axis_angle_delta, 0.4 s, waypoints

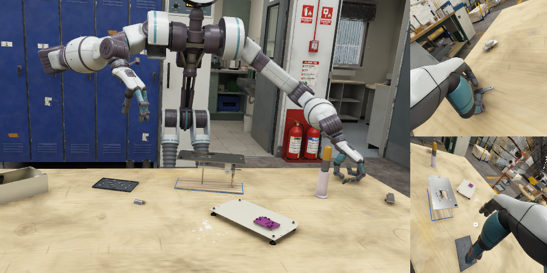R 602 -298 274, 0 0 -100, 86 50 0, 119, tips 21 -14 152, 30 130 154, 6 130 154. L 618 611 6, 8 -9 -99, -69 -72 1, 13, tips 24 -35 133, 26 -82 135, 9 -54 93. Base. Camera 1966 -312 532, -95 20 -24, 19 98 6

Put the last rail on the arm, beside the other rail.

right position: -0.1 0.0 0.0; rotation: -0.21 -0.92 0.32 0.9; thumb: 0.0 0.0 0.0; index: 0.0 0.0 0.0; middle: 0.0 0.0 0.0
left position: 0.0 -0.2 -0.6; rotation: 0.23 -0.20 0.95 0.7; gripper: 1.0; thumb: 0.0 -0.2 0.0; index: 0.0 0.4 0.0; middle: 0.0 0.0 0.0
